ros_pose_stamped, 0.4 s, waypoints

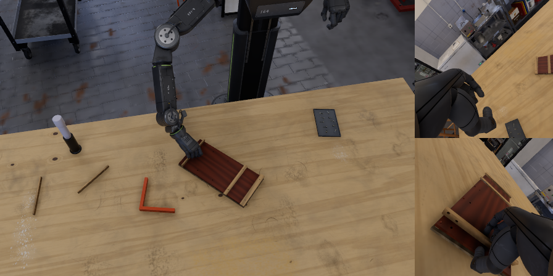R 517 -421 16, 5 5 -100, 75 65 7, 14, tips 14 20 91, 15 56 92, 6 37 62, -8 33 56, -18 33 50. L 410 37 509, 0 1 -100, -100 0 0, 11, tips 14 -23 90, 14 -56 92, 5 -36 62, -9 -34 55, -18 -33 50. Base. Camera 1215 -499 1200, -54 10 -84, 18 98 1
right_pose: {position: {x: 0.5169, y: -0.4215, z: 0.0157}, orientation: {x: 0.415, y: 0.909, z: 0.035, w: 0.014}}
right_gripper: {position: 0.0136}
right_thumb: {thumb_x: 0.0140, thumb_y: 0.0203, thumb_z: 0.0907}
right_index: {index_x: 0.0149, index_y: 0.0564, index_z: 0.0919}
right_middle: {middle_x: 0.0056, middle_y: 0.0366, middle_z: 0.0620}
right_ring: {ring_x: -0.0082, ring_y: 0.0333, ring_z: 0.0556}
right_little: {little_x: -0.0175, little_y: 0.0328, little_z: 0.0496}
left_pose: {position: {x: 0.4100, y: 0.0367, z: 0.5089}, orientation: {x: -0.708, y: 0.706, z: 0.002, w: 0.001}}
left_gripper: {position: 0.0109}
left_thumb: {thumb_x: 0.0141, thumb_y: -0.0229, thumb_z: 0.0903}
left_index: {index_x: 0.0142, index_y: -0.0564, index_z: 0.0920}
left_middle: {middle_x: 0.0050, middle_y: -0.0363, middle_z: 0.0624}
left_ring: {ring_x: -0.0086, ring_y: -0.0337, ring_z: 0.0552}
left_little: {little_x: -0.0181, little_y: -0.0325, little_z: 0.0498}
base: {forward: 0.0000, left: 0.0000, turn_left: 0.000}

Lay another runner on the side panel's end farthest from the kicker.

right_pose: {position: {x: 0.5133, y: -0.4262, z: 0.0209}, orientation: {x: 0.377, y: 0.926, z: -0.001, w: 0.000}}
right_gripper: {position: 0.0121}
right_thumb: {thumb_x: 0.0139, thumb_y: 0.0221, thumb_z: 0.0908}
right_index: {index_x: 0.0149, index_y: 0.0565, index_z: 0.0918}
right_middle: {middle_x: 0.0056, middle_y: 0.0366, middle_z: 0.0621}
right_ring: {ring_x: -0.0083, ring_y: 0.0333, ring_z: 0.0558}
right_little: {little_x: -0.0173, little_y: 0.0328, little_z: 0.0497}
left_pose: {position: {x: 0.4101, y: 0.0367, z: 0.5090}, orientation: {x: -0.708, y: 0.706, z: 0.002, w: 0.002}}
left_gripper: {position: 0.0110}
left_thumb: {thumb_x: 0.0143, thumb_y: -0.0230, thumb_z: 0.0899}
left_index: {index_x: 0.0143, index_y: -0.0557, index_z: 0.0910}
left_middle: {middle_x: 0.0050, middle_y: -0.0363, middle_z: 0.0627}
left_ring: {ring_x: -0.0087, ring_y: -0.0338, ring_z: 0.0554}
left_little: {little_x: -0.0180, little_y: -0.0325, little_z: 0.0498}
